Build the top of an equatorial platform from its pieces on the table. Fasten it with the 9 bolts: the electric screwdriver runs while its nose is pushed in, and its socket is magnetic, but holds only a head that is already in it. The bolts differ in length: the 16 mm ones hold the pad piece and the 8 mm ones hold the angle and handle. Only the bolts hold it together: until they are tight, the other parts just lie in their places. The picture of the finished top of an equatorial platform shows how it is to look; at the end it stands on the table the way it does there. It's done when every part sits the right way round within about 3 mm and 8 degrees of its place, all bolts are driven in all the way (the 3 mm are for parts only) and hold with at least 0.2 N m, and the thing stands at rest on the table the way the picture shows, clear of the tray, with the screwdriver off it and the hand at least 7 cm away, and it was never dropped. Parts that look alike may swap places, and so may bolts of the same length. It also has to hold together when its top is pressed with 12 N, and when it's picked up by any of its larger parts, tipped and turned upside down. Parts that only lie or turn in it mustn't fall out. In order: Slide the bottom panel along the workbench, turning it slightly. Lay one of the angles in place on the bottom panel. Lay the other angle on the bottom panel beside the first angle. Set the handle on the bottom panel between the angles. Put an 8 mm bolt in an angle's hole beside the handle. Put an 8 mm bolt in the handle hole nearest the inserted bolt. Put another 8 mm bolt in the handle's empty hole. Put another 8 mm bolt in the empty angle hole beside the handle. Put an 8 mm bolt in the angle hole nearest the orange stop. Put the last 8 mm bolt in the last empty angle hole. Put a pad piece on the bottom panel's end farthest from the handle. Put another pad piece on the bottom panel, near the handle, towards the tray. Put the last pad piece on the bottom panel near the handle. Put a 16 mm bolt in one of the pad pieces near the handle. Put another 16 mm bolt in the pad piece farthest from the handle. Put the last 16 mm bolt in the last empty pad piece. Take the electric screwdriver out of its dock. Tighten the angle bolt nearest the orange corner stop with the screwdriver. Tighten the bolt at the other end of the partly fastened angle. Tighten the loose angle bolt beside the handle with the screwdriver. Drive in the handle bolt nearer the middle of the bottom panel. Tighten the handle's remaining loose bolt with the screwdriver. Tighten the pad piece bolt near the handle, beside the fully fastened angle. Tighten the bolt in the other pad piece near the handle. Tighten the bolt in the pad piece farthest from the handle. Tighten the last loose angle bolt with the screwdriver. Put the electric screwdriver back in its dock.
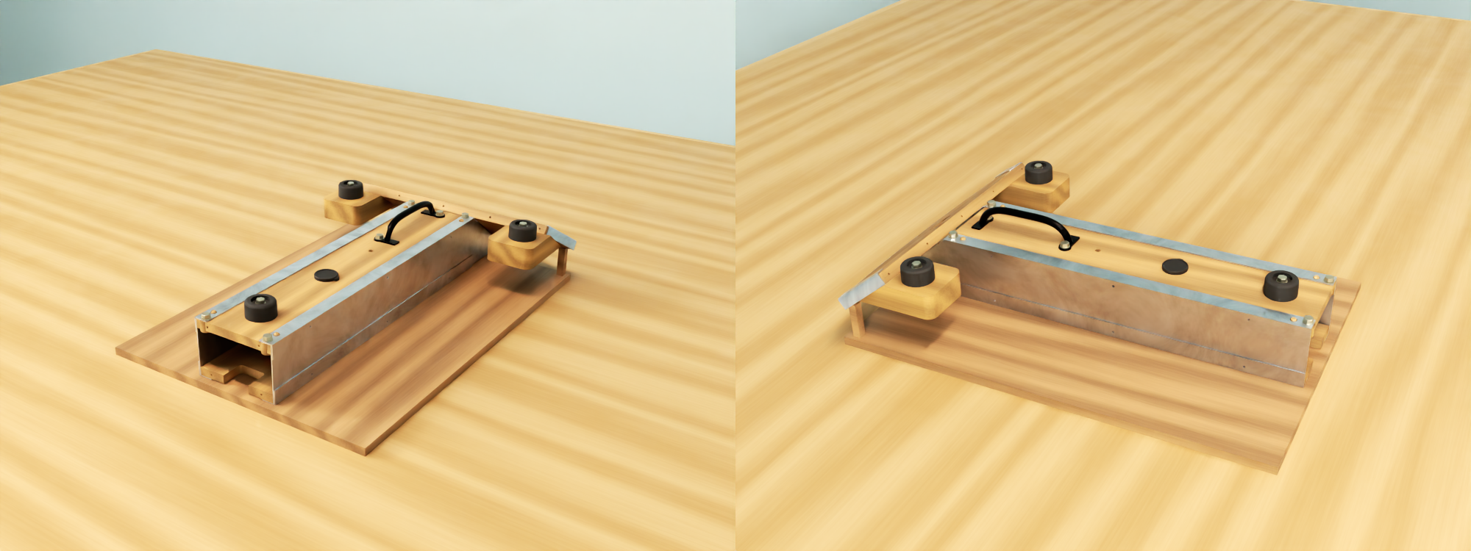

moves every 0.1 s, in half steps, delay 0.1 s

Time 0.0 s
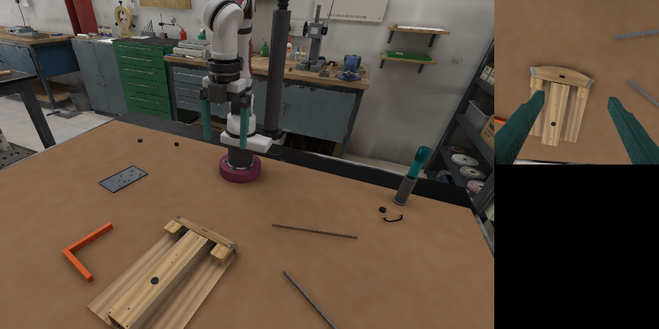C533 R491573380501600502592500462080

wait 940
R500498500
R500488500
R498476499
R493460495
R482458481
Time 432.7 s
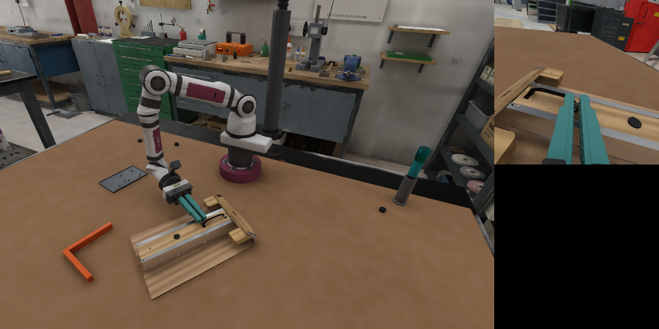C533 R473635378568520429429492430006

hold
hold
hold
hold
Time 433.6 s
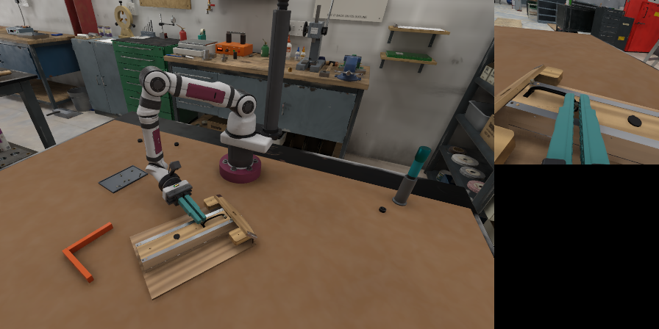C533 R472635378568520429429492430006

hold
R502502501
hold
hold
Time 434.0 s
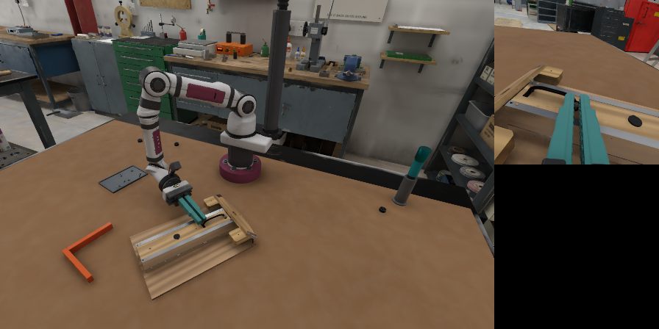C533 R473636378568519429429492430006

hold
hold
hold
hold
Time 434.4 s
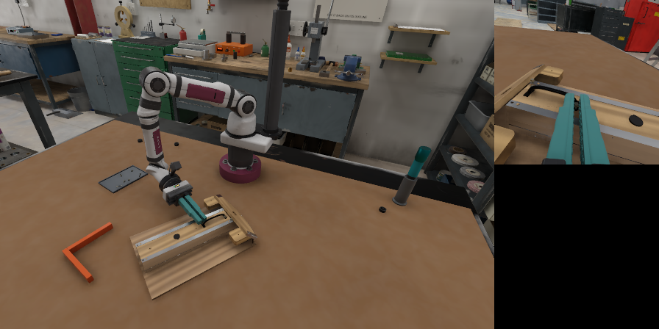C533 R473636378568519429429492430006

hold
hold
hold
R498500499
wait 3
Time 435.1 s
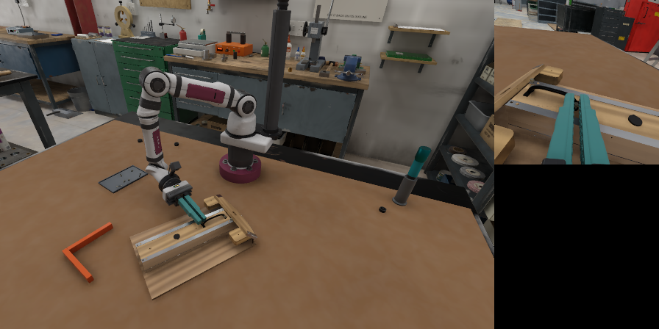C533 R473636378568519429429492430006

hold
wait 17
R500500500500500500514
R500500500500500500504
hold
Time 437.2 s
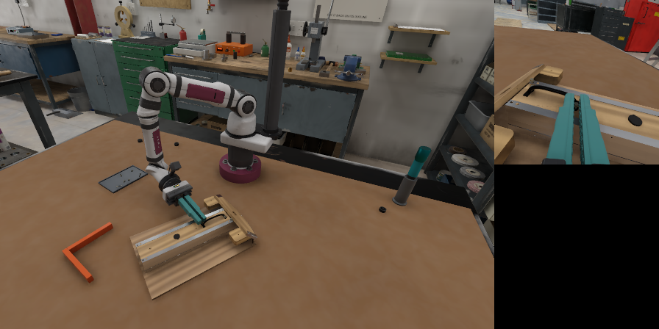C533 R473636378568520429429492430008

hold
hold
hold
hold
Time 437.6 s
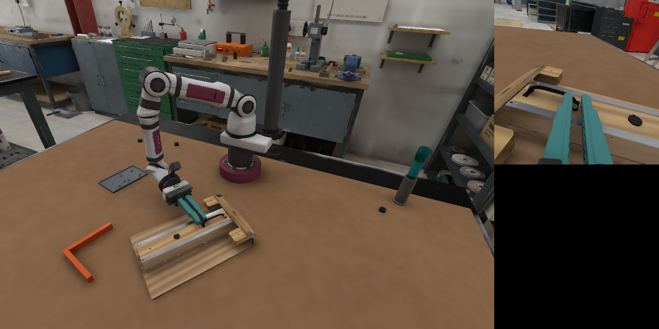C533 R473636378568520429429492430010

hold
hold
hold
hold
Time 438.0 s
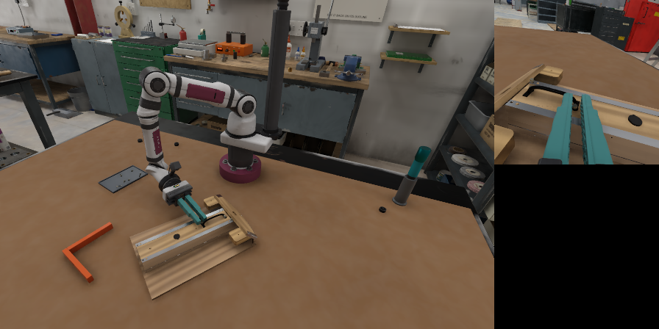C533 R473636378568520429429492430010

R498494504
R495486507
R491468507
R485452509504502502505
R463454521510506502500
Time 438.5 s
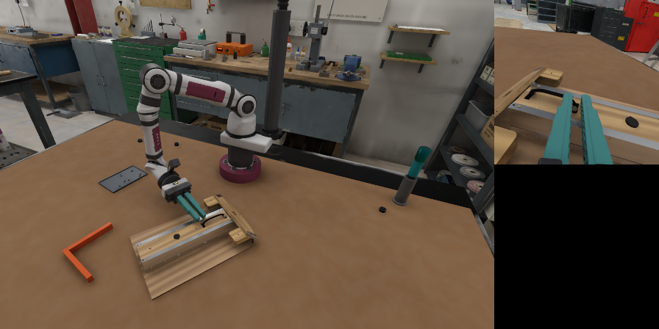C533 R472634379568520429429492430010

R433470537517510505500
R410486549527516507497
R402496552535520510500
R397500554540522513500
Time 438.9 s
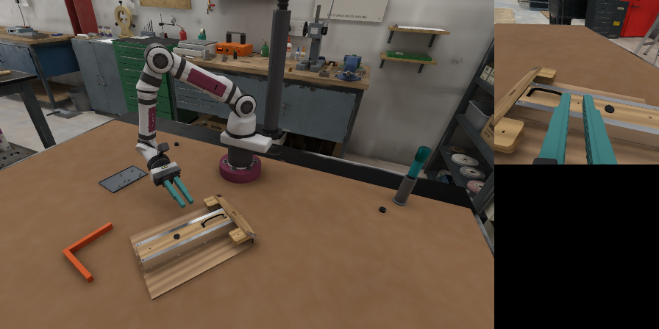C533 R459626386562531428424498435015

R392500557542522513500
R393500564542524513500
R400498573542524513500
R407500578544524514500
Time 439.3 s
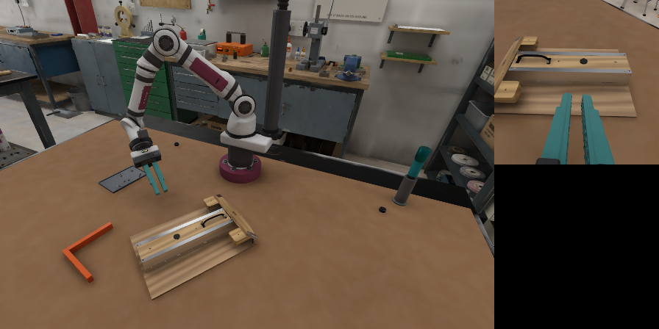C533 R438626398547556431415508448012

R409504581544524514500
R412504587544524514500
R413500594544524514500
R417500600543524516500
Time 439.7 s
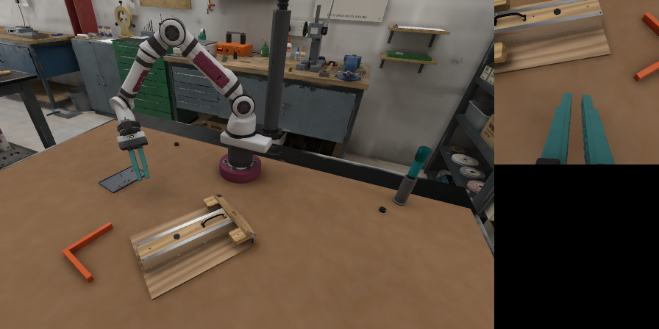C533 R419626415530578445407512466012

R421502601545524517500
R425506601546524515500
R430508601546526515500
R432520600546524515500
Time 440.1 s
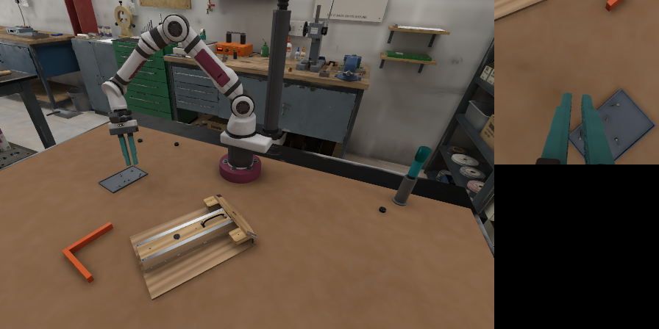C533 R403626436514593467402510486012

R436534597544524514500
R455556570536518513500
R476574536526514511500
R491576511517508507500
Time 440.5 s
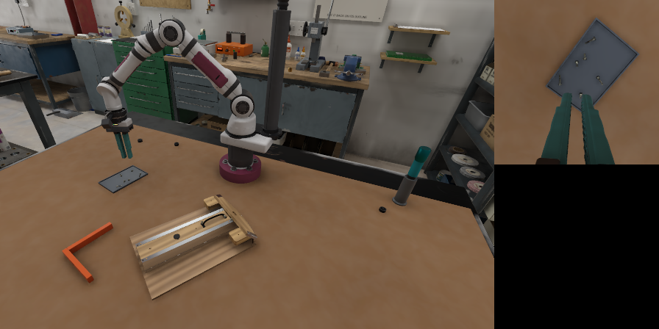C533 R391633455503600493400503504012

R496564505
R499546502
R500528500
R500514500
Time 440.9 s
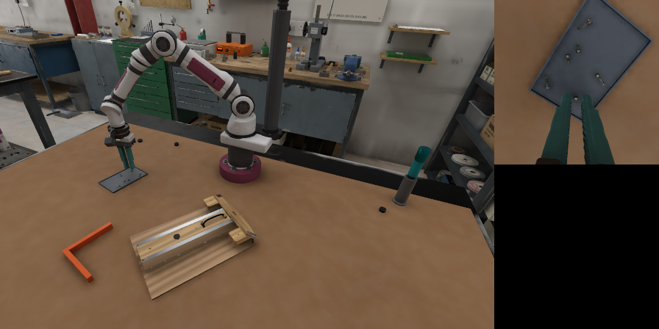C533 R390646457500600500400500508012

hold
R500502500
hold
hold
hold
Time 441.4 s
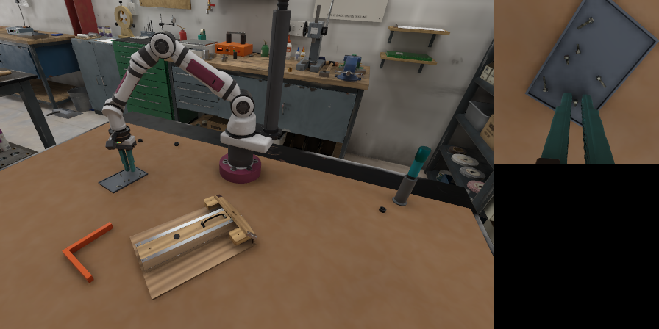C533 R390648457500600501400500507012

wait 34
R500502500
R501504503500502500500
R501508503
R500508500
R499508497
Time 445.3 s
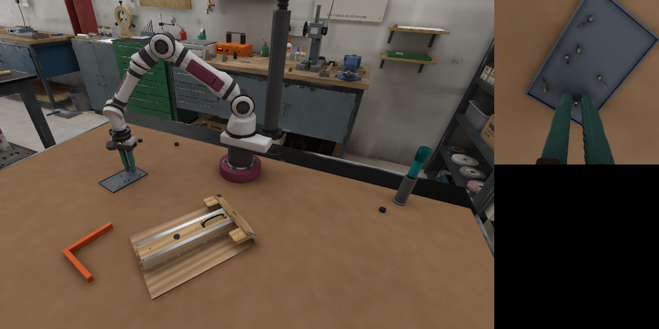C533 R390649457500600501400500508012

R499506497
hold
hold
R500500500500500500495
hold
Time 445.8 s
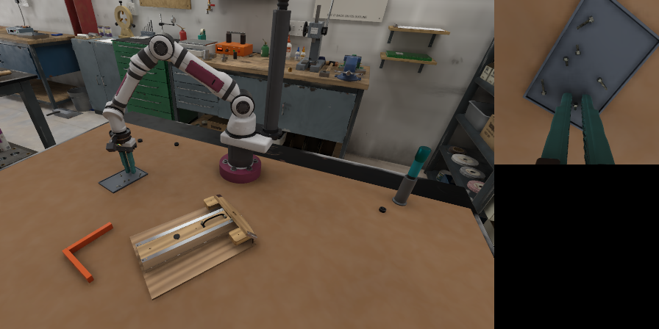C533 R390650457500600501400500508012

hold
R500500500500500500497
hold
hold
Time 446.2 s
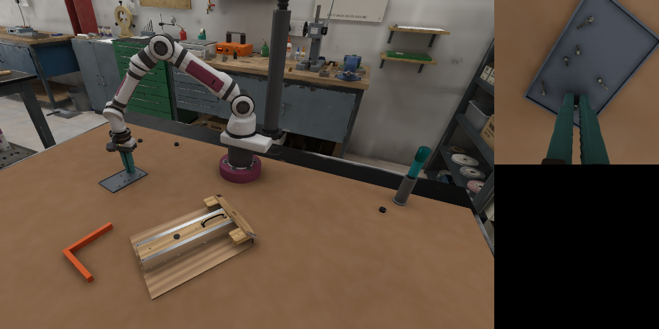C533 R390650457500600501400500508006

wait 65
R500494500
R500484500
R501462503501498498500
R502442501497496497500
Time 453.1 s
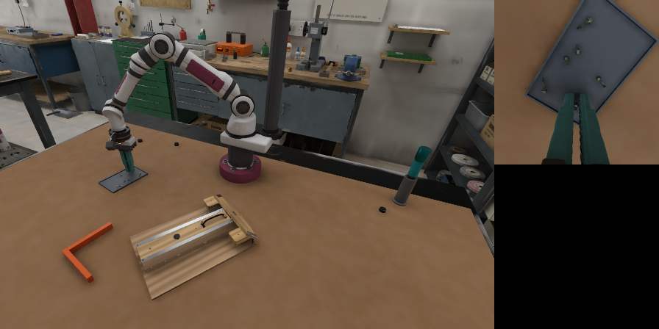C533 R390648457500600501400500508006

R513424490493486491500
R528420475487476484500
R552436453482464475500
R574460433478456469500
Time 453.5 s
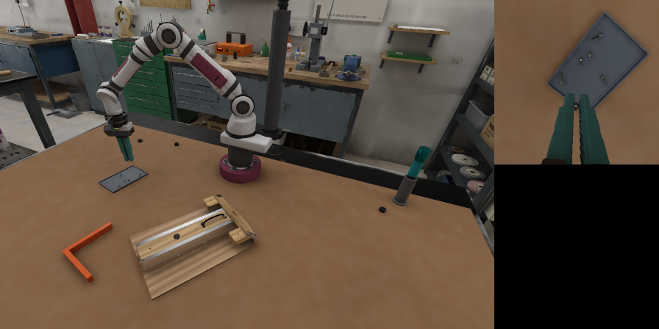C533 R394632453507600495400507496006

R584478423475450466500
R587488422472450464500
R587494422472450464500
R588496420472448462500
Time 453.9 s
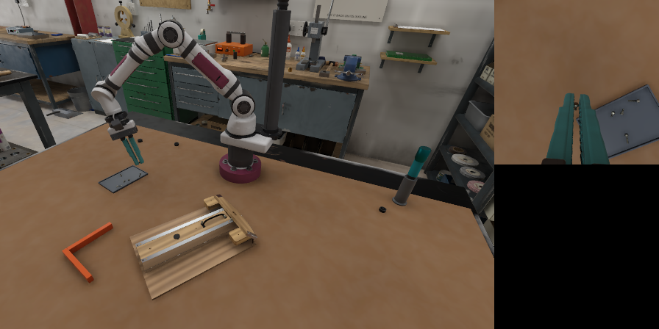C533 R411628437533593485412525460006

R593496418472448462500
R596498417472448464500
R596498421472450464500
R593496424472450464500
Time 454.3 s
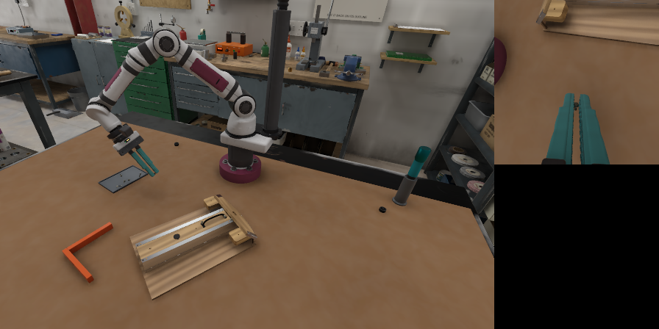C533 R427628422557581486436532430006

R591494428472450464500
R593496433473450465500
R596496441473450465500
R600494449473450465500
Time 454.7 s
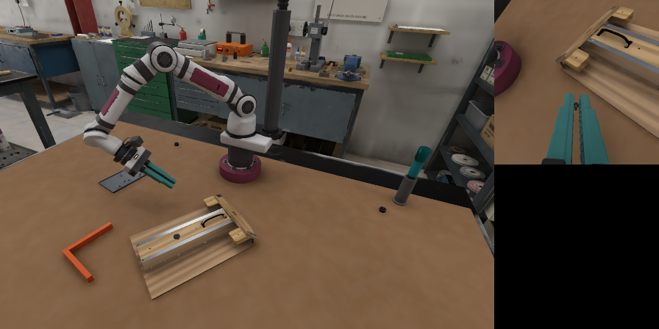C533 R447627407577563497474528408006

R602492454473452465500
R604496459473452465500
R602502465476458468500
R597508471480466474500
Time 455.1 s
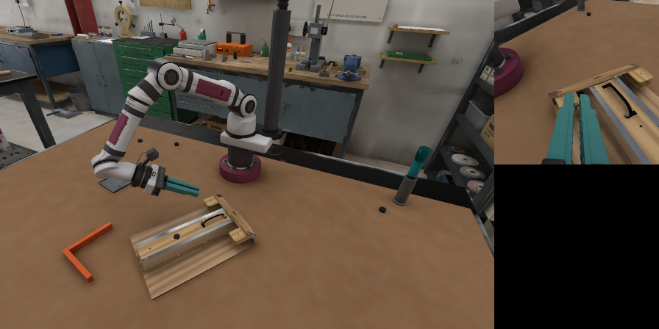C533 R471626396588542520518510402006

R576518480487478484500
R553530488493488491500
R533534494496496494500
R517530501
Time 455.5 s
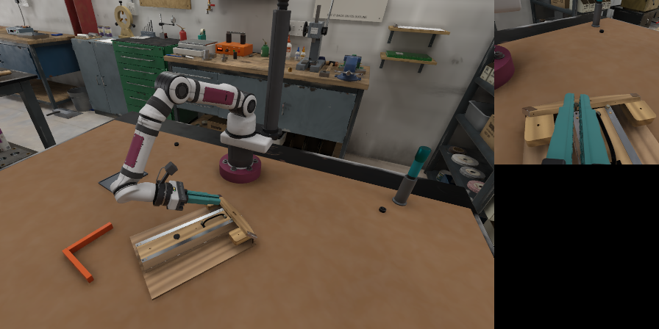C533 R486630393589535530532500405006

R508522501
R506516502
R506510502
R506508502
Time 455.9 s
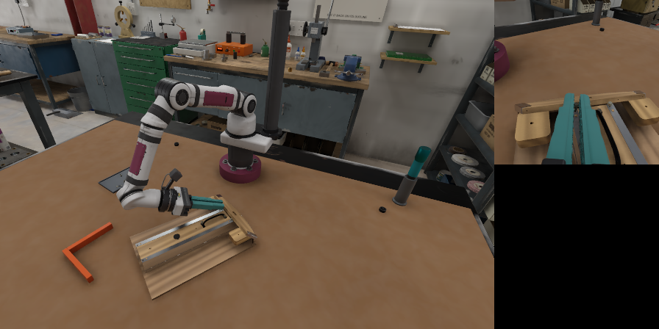C533 R488634393589534530532499405006

hold
hold
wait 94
R501502503
R502506501
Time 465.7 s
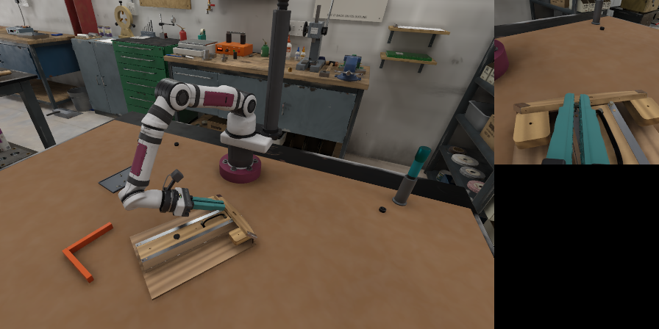C533 R488635393589535530532499405006

R500506500
R500504500
R500502500
hold
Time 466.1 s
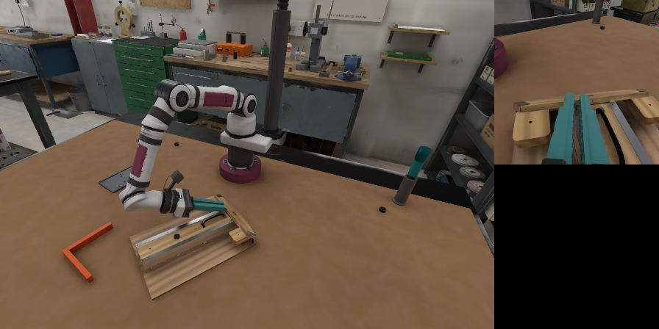C533 R488636393589534530532499405006

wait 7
R500502500
R502504501
hold
hold
